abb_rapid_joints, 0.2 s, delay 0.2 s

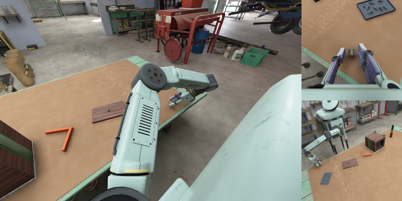R joints 41 110 119 76 89 99 -139, 538 -508 41, 56 32 -76, 49 -87 0, 36. Torso joints 579. Base. Head -40 43. Camera 219 -53 554, 56 -47 -68, -64 -77 0
MoveAbsJ [41.0,109.7,118.9,75.9,89.2,99.3,-138.8], vmax, fine, tool0;
g_MoveTo 35.9;
Set_torso [579.3];
Set_base [0.0,0.0,0.0];
Set_head [-39.9,42.9];

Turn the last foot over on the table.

MoveAbsJ [31.1,109.6,110.5,78.5,82.6,91.7,-134.6], vmax, fine, tool0;
Set_base [0.0,0.1,0.0];
